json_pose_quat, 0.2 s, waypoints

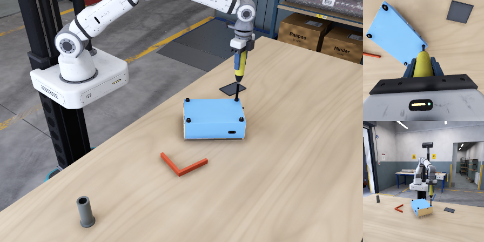R 623 394 266, 0 -1 -100, -4 100 -1, 38. Base. Camera 1318 -759 978, -53 60 -60, 75 66 0
{"arm": {"position": [0.623, 0.394, 0.266], "rotation": [0.001, 0.022, -1.000, 0.004], "gripper": 0.038}, "base": [0.000, 0.000, 0.000]}

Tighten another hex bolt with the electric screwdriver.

{"arm": {"position": [0.623, 0.394, 0.262], "rotation": [0.002, 0.022, -1.000, 0.001], "gripper": 0.028}}
